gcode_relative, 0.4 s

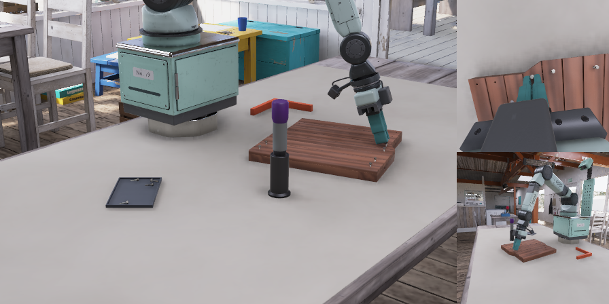R 534 135 47, 32 9 -94, 30 -95 1, 6. Camera 1287 -1265 583, -62 70 -34, 75 66 -1

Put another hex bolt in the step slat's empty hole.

G91 G1 X0.5 Y-0.2 Z-2.6 A0.0 B0.0 C0.0 S0.4
